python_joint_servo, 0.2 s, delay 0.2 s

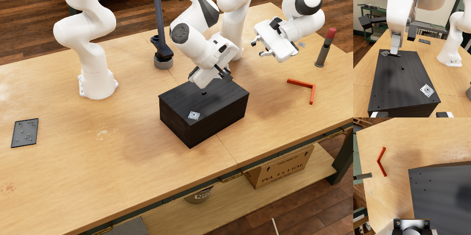R joints 10 5 33 132 65 28 -14, 467 52 252, 1 66 -76, 3 -76 -65, 20. L joints -29 -11 19 152 71 88 -132, 424 236 283, -7 -95 -29, -98 1 19, 50. Camera 1279 -528 998, -64 30 -71, 43 91 0
right.servo_j([0.179, 0.096, 0.573, 2.303, 1.128, 0.497, -0.239])
right.gripper.move(0.020)
left.servo_j([-0.506, -0.189, 0.324, 2.646, 1.234, 1.537, -2.300])
left.gripper.move(0.050)

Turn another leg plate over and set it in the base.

right.servo_j([0.316, 0.181, 0.475, 2.216, 0.520, 0.487, 0.467])
right.gripper.move(0.014)
left.servo_j([-0.581, -0.187, 0.268, 2.553, 1.021, 1.515, -1.985])
